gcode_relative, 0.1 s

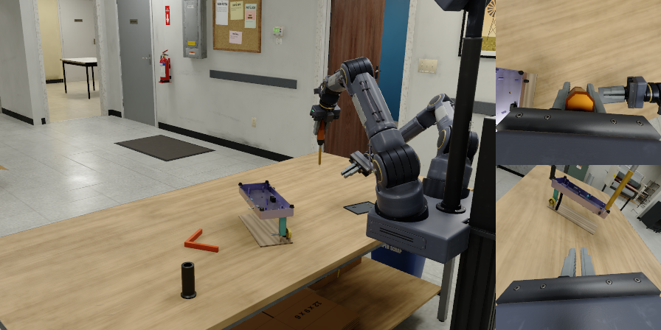R 531 -213 163, 24 90 -37, 89 -5 46, 8. L 598 -109 355, 38 -17 -91, -40 -92 1, 29. Base. Camera -645 1482 793, 70 -66 -28, -69 -73 1

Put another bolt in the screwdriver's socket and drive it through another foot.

T1 G91 G1 X-1.4 Y-1.5 Z-6.0 A-5.3 B-5.2 C3.6 S9.2
T2 G91 G1 X9.2 Y14.7 Z-0.9 A0.0 B0.0 C1.0 S0.3
